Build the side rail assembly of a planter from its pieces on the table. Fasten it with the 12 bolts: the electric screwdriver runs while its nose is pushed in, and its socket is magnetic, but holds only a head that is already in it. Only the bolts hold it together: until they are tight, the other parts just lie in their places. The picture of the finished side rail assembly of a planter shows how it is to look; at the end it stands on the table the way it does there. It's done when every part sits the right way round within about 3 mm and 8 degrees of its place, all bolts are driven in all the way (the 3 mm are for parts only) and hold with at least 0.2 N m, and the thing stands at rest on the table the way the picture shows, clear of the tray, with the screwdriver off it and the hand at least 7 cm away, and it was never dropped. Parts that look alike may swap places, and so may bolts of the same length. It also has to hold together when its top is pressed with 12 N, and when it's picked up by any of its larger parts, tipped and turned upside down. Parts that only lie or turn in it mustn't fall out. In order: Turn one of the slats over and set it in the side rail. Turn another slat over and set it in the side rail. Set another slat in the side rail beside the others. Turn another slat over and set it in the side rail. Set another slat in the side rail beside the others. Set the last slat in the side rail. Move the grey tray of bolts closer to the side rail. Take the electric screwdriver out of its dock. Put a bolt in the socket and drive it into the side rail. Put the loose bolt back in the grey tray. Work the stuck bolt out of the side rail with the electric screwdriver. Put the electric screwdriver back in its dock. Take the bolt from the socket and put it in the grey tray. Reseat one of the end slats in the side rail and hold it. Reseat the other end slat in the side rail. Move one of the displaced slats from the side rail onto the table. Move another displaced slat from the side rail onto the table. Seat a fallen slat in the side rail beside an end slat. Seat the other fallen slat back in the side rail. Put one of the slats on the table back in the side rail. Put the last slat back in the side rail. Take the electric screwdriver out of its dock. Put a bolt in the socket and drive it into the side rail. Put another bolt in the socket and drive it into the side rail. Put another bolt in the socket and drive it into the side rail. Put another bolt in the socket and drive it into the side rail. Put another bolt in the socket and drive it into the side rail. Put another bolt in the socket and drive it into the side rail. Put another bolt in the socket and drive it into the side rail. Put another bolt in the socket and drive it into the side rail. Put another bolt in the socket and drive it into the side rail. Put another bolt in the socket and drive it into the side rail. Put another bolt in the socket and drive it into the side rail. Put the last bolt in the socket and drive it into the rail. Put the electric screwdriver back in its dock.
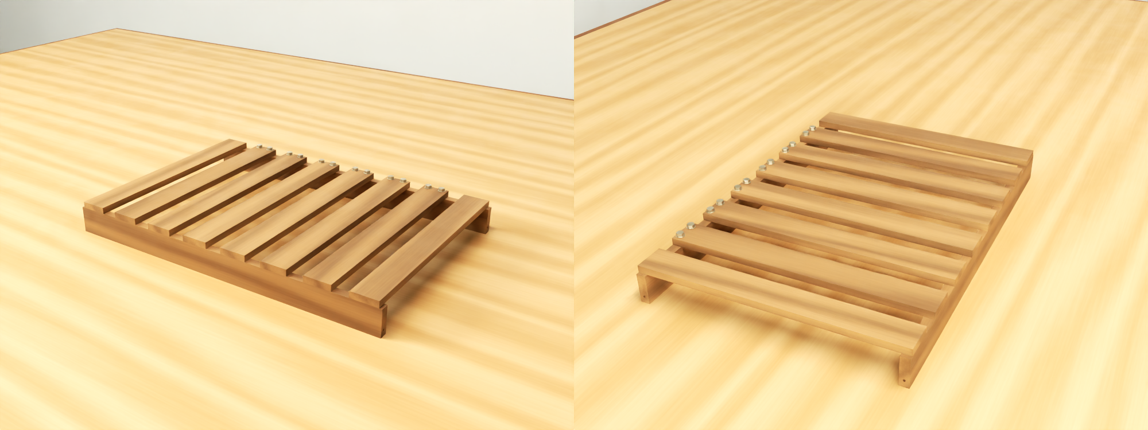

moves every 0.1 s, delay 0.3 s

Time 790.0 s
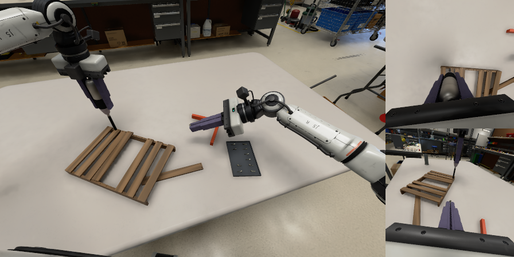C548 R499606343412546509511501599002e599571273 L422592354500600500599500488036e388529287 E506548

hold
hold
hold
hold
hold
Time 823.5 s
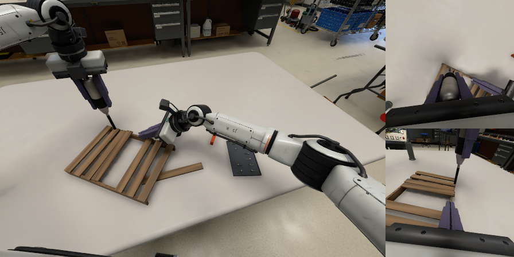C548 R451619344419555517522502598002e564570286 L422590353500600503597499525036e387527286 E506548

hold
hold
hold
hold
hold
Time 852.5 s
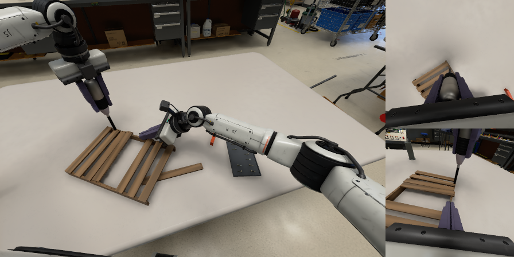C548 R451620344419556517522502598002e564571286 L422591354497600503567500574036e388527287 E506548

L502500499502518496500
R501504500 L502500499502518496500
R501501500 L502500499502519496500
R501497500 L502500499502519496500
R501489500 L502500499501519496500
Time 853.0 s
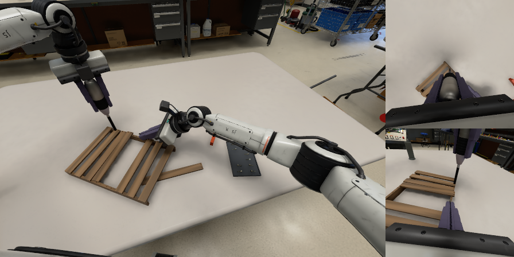C548 R451620344419556517522502598002e563571286 L422592353498600503582500557036e387528286 E506548

R500482500 L500501500502518497500
R501480500498501499500 L499502501502518497500e495499495
R504482498495503499500 L499502500502518497500
R511487498490507499500 L500501500502518498500
R519493497485511498500 L500501500502518498500
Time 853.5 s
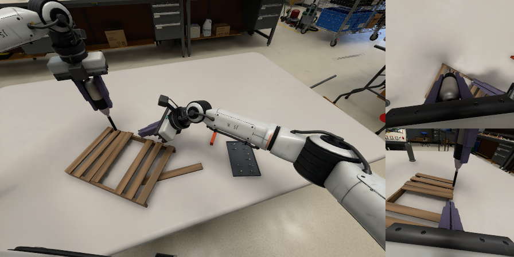C548 R451615344419557517522502597002e564568287 L422591353501600503597498525036e387528286 E506548

R527499494480515496500 L500501500502517498500
R531503493477518495500e520481502 L500501500502514498500
R532505492476520495500 L500501500502508498500
R533505492476521495500
R533506492477522495500
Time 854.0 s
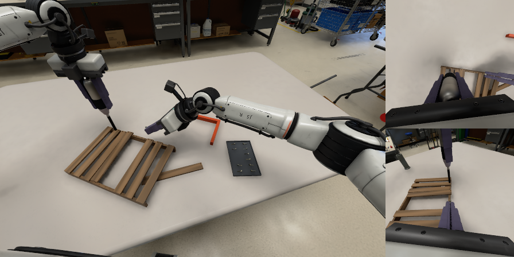C548 R461610341426565517542525587002e572560289 L422591353502600502600498492036e386528285 E506548

R533506493478523494500
R534505493479524494500
R534504492480524494500
R534504492481525494500
R533504493481526493500
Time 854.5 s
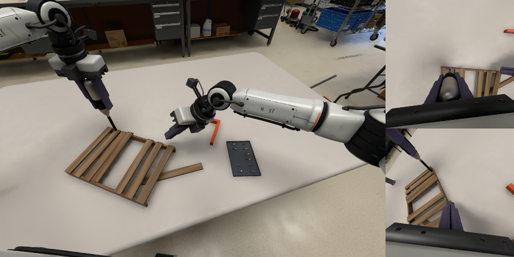C548 R478613337438577515572548550002e582552289 L422591353502600502599498487036e386528285 E506548

R533504493482526493500
R534504493484527493500
R533505493485527493500
R533505493486528492500
R533504495487528492500
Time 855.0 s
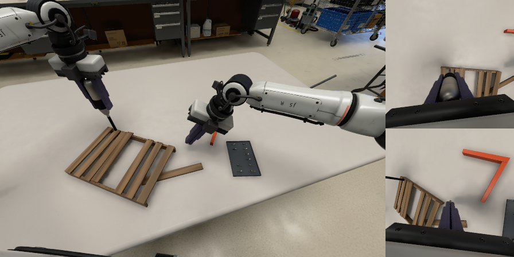C548 R498615332456589511588545487002e590546287 L422591353502600502599498487036e386528285 E506548

R534504495488529492500
R534504494489529492500e507488497
R534503494490529492500
R534503494492530491500
R534504493493530490500
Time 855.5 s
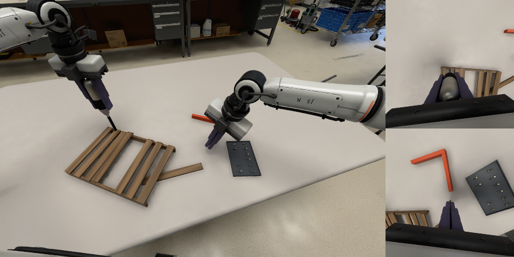C548 R516617329474596507570524433002e595541285 L422591353502600502599498487036e386528285 E506548

R533503493494530491500
R531504493495528491500
R527507494496523492500
R520510495498518494500
R512513497499511497500
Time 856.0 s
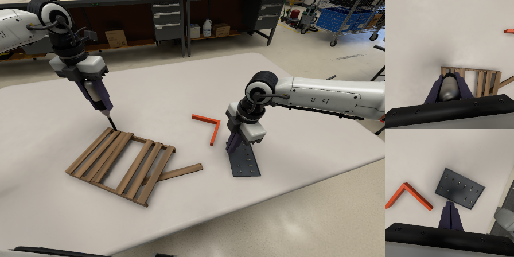C548 R532619326492600503530506405002e600537283 L422592353502600502599498487036e386528285 E506548

R505514498499505498500
R502512500
R500508500
R500504500
R499502500
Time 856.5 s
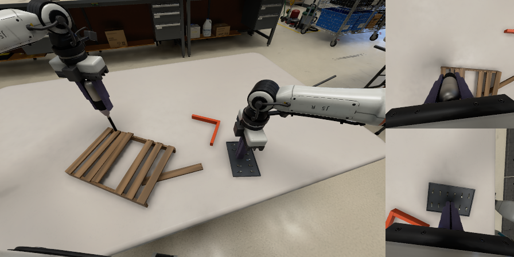C549 R543627324502600500502500400002e603540282 L423594352502600502599498488036e388530284 E506548

hold
hold
R500500500
hold
hold
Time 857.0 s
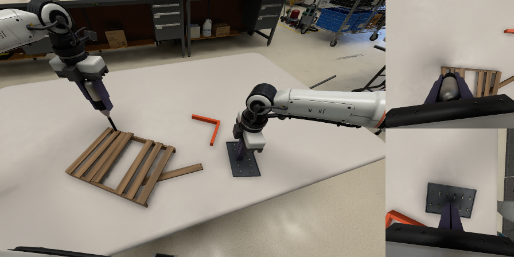C548 R542628324502600500501500400002e601539282 L422592353502600502599498487036e386528285 E506548

hold
hold
hold
hold
hold
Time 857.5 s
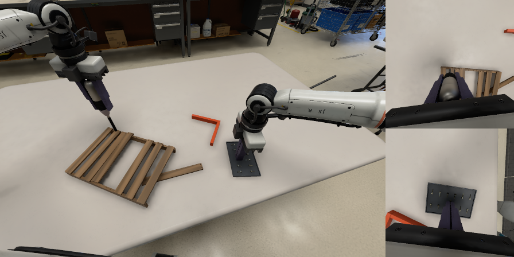C548 R542628324502600500501500400002e601539282 L422592353502600502599498487036e386528285 E506548

hold
hold
hold
hold
R500500500500500500514
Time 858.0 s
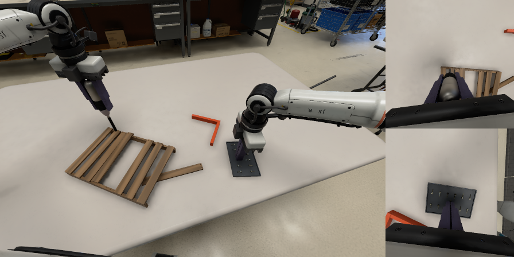C548 R542628324502600500501500400002e601539282 L422592353502600502599498487036e386528285 E506548

R500500500500500500508
hold
hold
hold
hold
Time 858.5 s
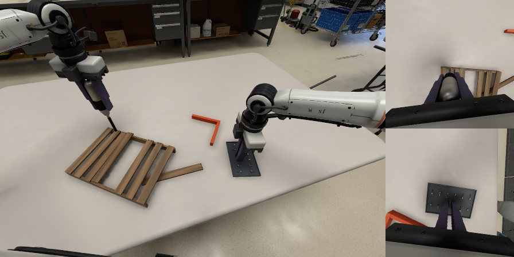C549 R543629324502600500502500400016e602541283 L423594352502600502599498488036e388530284 E506548

hold
R499497500
R499494500
R498488500
R498484499
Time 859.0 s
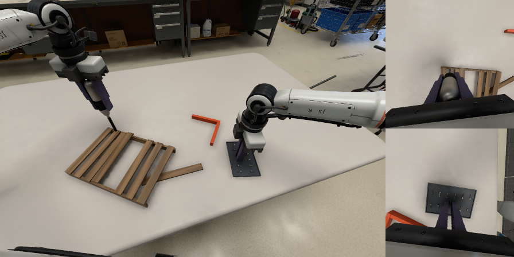C548 R542628325502600500501500400010e601539282 L422592353502600502599498488036e386528285 E506548

R497482500
R496483500
R497487500
R498492500
R499496500
